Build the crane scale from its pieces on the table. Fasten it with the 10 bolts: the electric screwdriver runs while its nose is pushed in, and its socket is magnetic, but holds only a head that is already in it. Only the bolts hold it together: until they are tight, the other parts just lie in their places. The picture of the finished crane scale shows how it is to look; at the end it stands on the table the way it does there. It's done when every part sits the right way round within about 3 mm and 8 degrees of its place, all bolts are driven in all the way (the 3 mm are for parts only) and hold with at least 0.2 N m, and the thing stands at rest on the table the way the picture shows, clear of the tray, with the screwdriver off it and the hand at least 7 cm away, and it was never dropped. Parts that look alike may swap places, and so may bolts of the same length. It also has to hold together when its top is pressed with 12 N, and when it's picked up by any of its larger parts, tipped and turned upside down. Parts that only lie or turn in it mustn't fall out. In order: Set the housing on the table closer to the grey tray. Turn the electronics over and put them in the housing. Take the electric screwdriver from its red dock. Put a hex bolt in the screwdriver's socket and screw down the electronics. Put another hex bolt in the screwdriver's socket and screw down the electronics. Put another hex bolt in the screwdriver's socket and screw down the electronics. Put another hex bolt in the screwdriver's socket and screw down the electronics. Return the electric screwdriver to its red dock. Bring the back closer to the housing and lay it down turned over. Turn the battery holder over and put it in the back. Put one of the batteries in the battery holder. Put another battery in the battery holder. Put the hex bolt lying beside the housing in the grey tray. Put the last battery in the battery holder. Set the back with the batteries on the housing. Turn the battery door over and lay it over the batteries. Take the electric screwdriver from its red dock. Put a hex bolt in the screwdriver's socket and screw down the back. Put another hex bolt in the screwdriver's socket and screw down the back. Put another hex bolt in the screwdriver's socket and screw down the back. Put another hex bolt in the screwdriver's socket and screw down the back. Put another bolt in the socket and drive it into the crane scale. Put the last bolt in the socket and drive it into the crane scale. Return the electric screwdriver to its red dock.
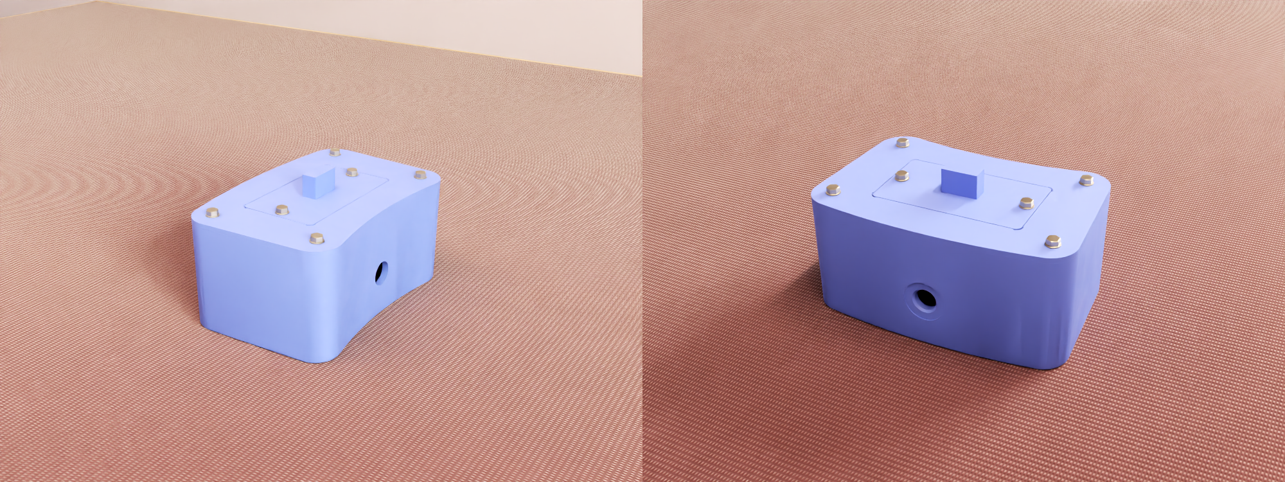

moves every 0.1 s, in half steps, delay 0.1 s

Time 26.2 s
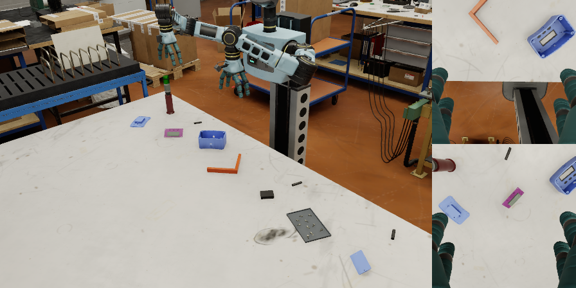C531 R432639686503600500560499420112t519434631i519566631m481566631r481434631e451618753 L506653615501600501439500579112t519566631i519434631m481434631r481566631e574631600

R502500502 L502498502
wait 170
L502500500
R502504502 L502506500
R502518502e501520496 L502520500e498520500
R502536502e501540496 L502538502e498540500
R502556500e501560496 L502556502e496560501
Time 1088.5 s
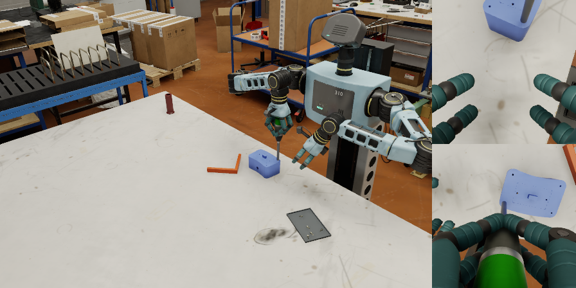C531 R548686578498600498425500566000t520495626i519505626m481512630r481485630e512656641 L567707556459587526554500584054t519535618i519465618m481465618r481535618e653670499

R500524500m500465475
hold
R500524502
hold
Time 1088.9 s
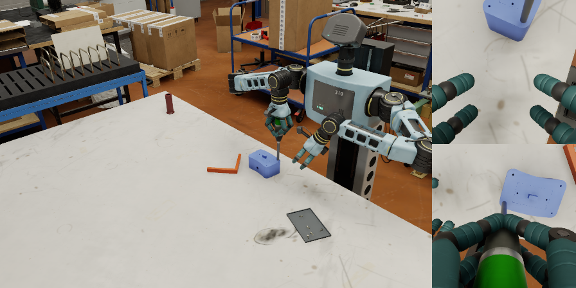C531 R549686578498600497425500566000t520495626i519505626m481512630r481485630e512656641 L567708556459587526554500584054t519535618i519465618m481465618r481535618e653670499

R500526500500500502500
R504524501501500504500
R506524499500500508500
R508526500500500510500
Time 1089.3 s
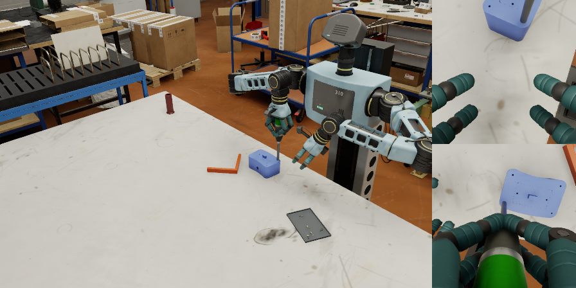C531 R549686578497600498425499566000t520495626i519505626m481512629r481485630e512656640 L567708556459587526554500584054t519535618i519465618m481465618r481535618e653670499

R508526500502500511500
R510526500502500511500
R509526498502500513500
R509526498502500513500
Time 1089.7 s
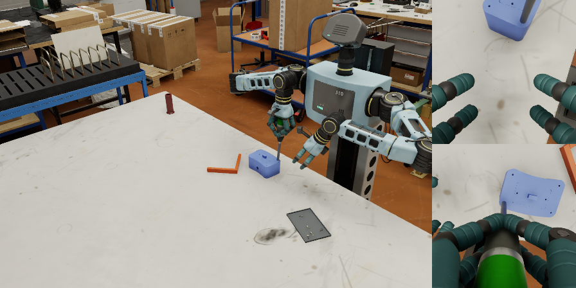C531 R550686578492600498425495566000t520495626i519505626m481512629r481485630e513655638 L567707556459587526554500584054t519535618i519465618m481465618r481535618e653670499

R508524500502500513500
R506526499502500511500
R504526499502500511500
hold
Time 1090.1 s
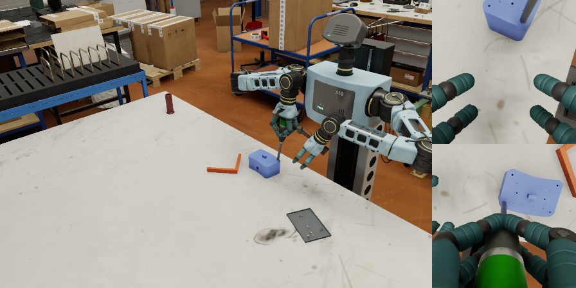C531 R553686577485599500426489566000t520495626i519505626m481512629r481485630e514654635 L567707556459587526554500584054t519535618i519465618m481465618r481535618e653670499

R498524502
hold
R493524503
R493526503
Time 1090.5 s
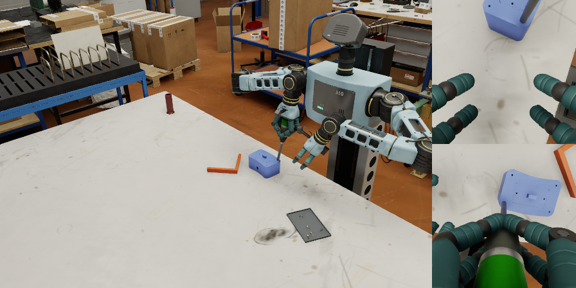C531 R553687577482598500426487566000t520495626i519505626m481512629r481485630e515653633 L567707556459587526554500584054t519535618i519465618m481465618r481535618e653670499

hold
hold
hold
hold
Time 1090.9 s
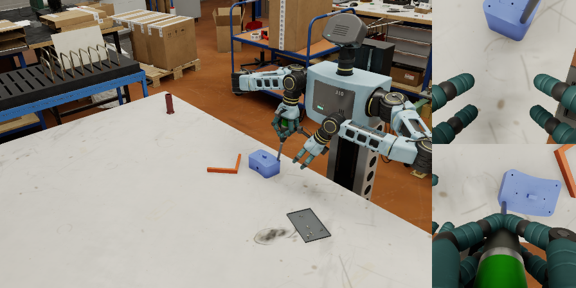C531 R553687577482598500426487566000t520495626i519505626m481512629r481485630e515653633 L567707556459587526554500584054t519535618i519465618m481465618r481535618e653670499

R494526501
hold
hold
hold
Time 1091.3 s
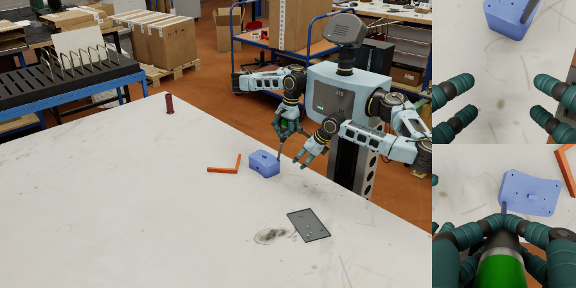C531 R554687577482598500426487566000t520495626i519505626m481512629r481485630e515653633 L567707556459587526554500584054t519535618i519465618m481465618r481535618e653670499

R493526503
hold
hold
hold
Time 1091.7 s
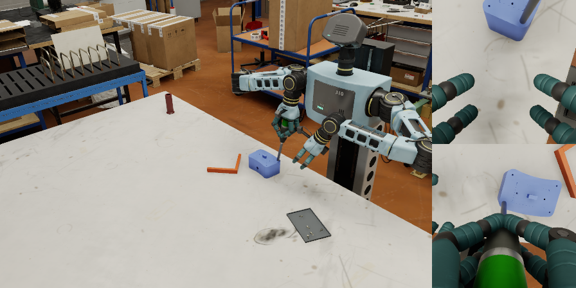C531 R554687577482598500425486565000t520495626i519505626m481512629r481485630e515653633 L567707556459587526554500584054t519535618i519465618m481465618r481535618e653670499

hold
hold
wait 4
Re497522504
hold
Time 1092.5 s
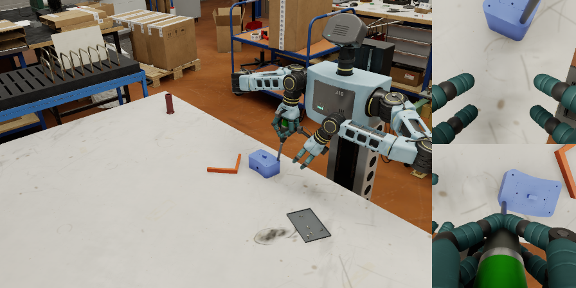C531 R554687577482598500425486565000t520495626i519505626m481512629r481485630e515653633 L567707556459587526554500584054t519535618i519465618m481465618r481535618e653670499

hold
hold
hold
hold
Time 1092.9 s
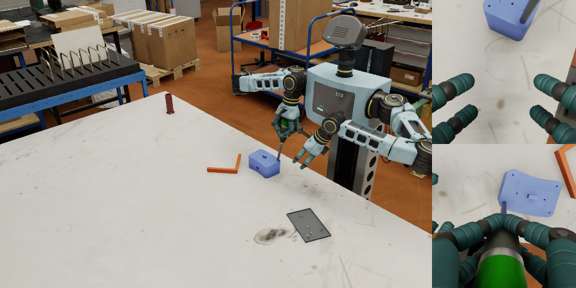C531 R554687577482598500425486565000t520495626i519505626m481512629r481485630e515654633 L567707556459587526554500584054t519535618i519465618m481465618r481535618e652671499

hold
R494528501
hold
R494526501
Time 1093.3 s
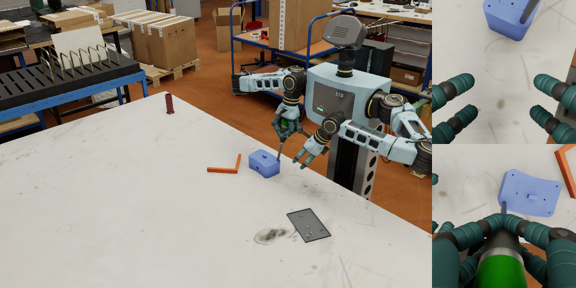C531 R554687577482598500425486565000t520495626i519505626m481512629r481485630e515654633 L567707556459587526554500584054t519535618i519465618m481465618r481535618e652671499

hold
hold
hold
hold
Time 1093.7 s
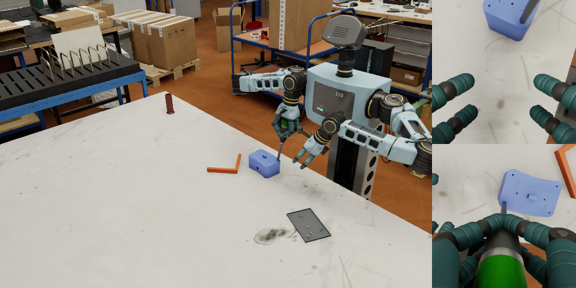C531 R554687577482598500425486565000t520495626i519505626m481512629r481485630e515654633 L567707556459587526554500584054t519535618i519465618m481465618r481535618e652671499

hold
hold
hold
hold
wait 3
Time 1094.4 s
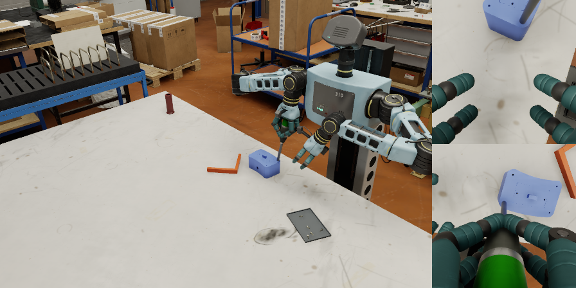C531 R554687577482598500425486565000t520495626i519505626m481512629r481485630e515654633 L567707556459587526554500584054t519535618i519465618m481465618r481535618e652671499

R492528500
hold
hold
R493526503
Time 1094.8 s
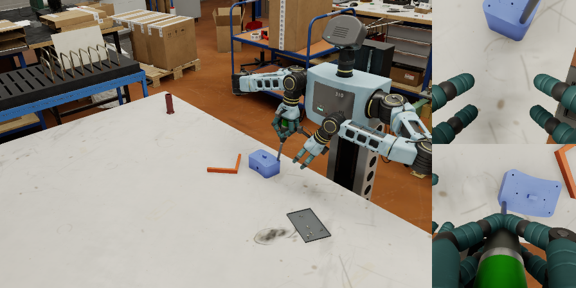C531 R554687577482598500425486565000t520495626i519505626m481512629r481485630e515654633 L567707556459587526554500584054t519535618i519465618m481465618r481535618e652671499

hold
hold
hold
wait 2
R492526500
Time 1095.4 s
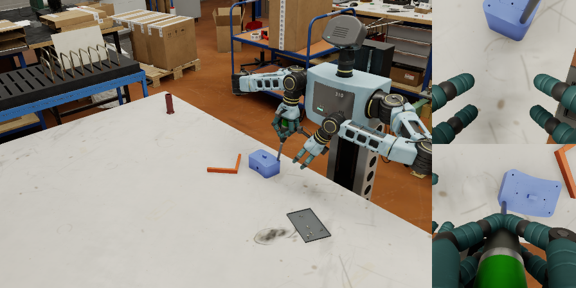C531 R554687577482598500425486565000t520495626i519505626m481512629r481485630e515654633 L567707556459587526554500584054t519535618i519465618m481465618r481535618e652671499

hold
hold
hold
R494528501
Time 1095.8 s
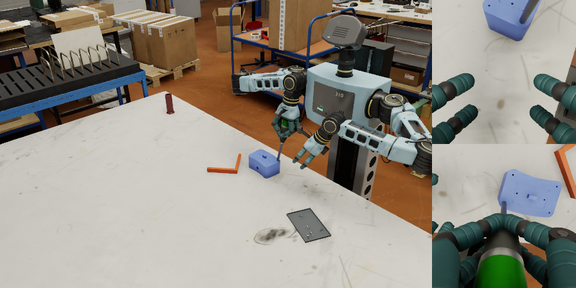C531 R554687577482598500425486565000t520495626i519505626m481512629r481485630e515654633 L567707556459587526554500584054t519535618i519465618m481465618r481535618e652671499

hold
hold
hold
R492526500
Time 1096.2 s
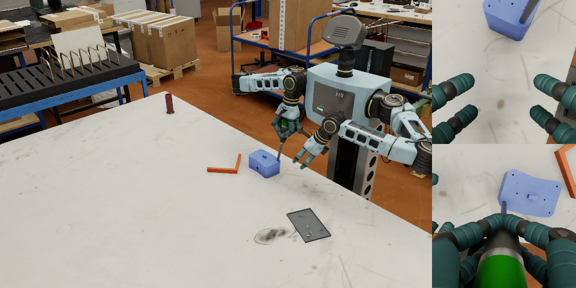C531 R554687577482598500425486565000t520495626i519505626m481512629r481485629e515654633 L567707556459587526554500584054t519535618i519465618m481465618r481535618e652671499

hold
hold
hold
hold
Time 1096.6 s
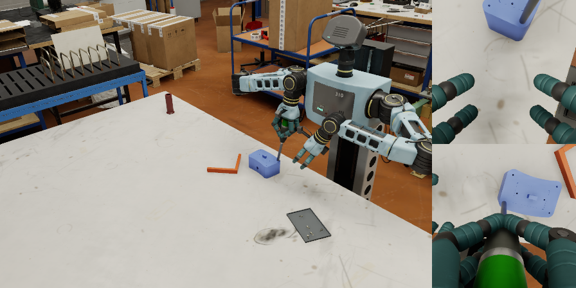C531 R554687577482598500425486565000t520495626i519505626m481512629r481485630e515654633 L567707556459587526554500584054t519535618i519465618m481465618r481535618e652671499

R493526503
hold
hold
hold
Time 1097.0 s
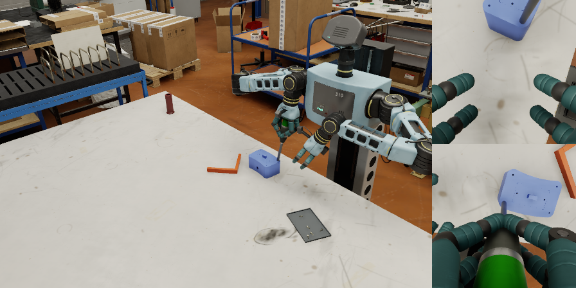C531 R554687577482598500425486565000t520495626i519505626m481512629r481485630e515654633 L567707556459587526554500584054t519535618i519465618m481465618r481535618e652671499

hold
R485516501497502493500e492504519
R477504502497502485500e487494534
R471496504496502479500e485486546
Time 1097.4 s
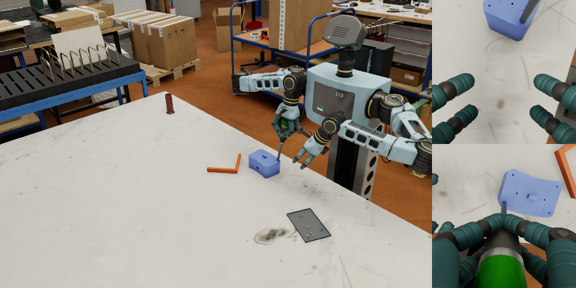C531 R553687577483598500425487565000t520495626i519505626m481512629r481485630e515654633 L567707556459587526554500584054t519535618i519465618m481465618r481535618e652671499

R472492507494504476500e486480550
R480492506496502481500e489480545
R487494506496502487500
hold
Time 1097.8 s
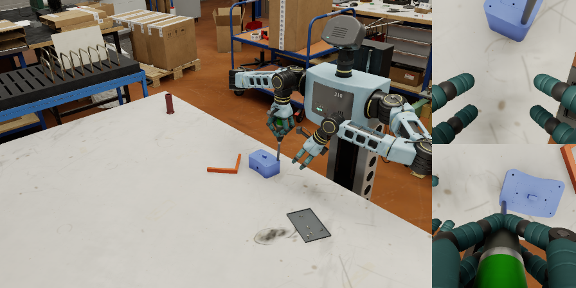C531 R549686578495600499425497566000t520495626i519505626m481512629r481485630e513652640 L567708556459587526554500584054t519535618i519465618m481465618r481535618e652671499

Re498492510
R502500502498500500500
hold
hold
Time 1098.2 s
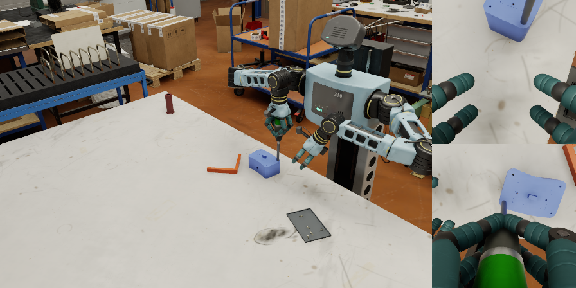C531 R548686578498600498425500566000t520495626i519505626m481512629r481485630e513650643 L567707556459587526554500584054t519535618i519465618m481465618r481535618e653671499

hold
hold
hold
hold
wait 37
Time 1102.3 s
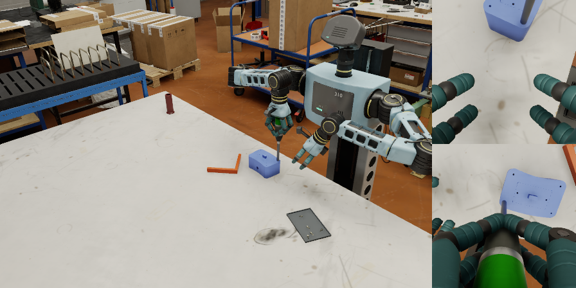C531 R549686578497600498425500566000t520495626i519505626m481512629r481485630e513650643 L567708556459587526554500584054t519535618i519465618m481465618r481535618e653671499

hold
hold
hold
hold
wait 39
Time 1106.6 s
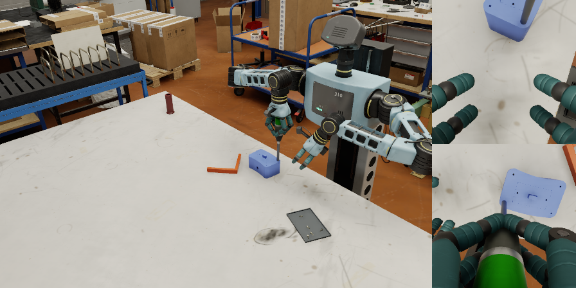C531 R549686578497600498425500566000t520495626i519505626m481512629r481485630e513650643 L567708556459587526554500584054t519535618i519465618m481465618r481535618e653671499

hold
hold
hold
hold
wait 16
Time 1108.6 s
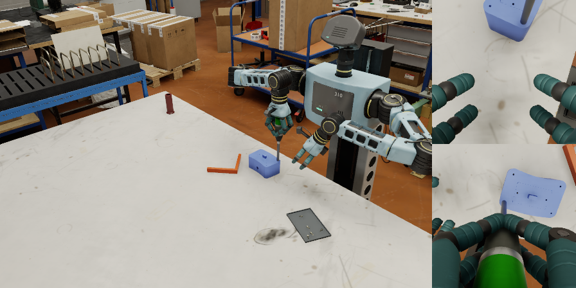C531 R549686578497600498425500566000t520495626i519505626m481512629r481485630e513650643 L567708556459587526554500584054t519535618i519465618m481465618r481535618e653671499

hold
hold
hold
hold
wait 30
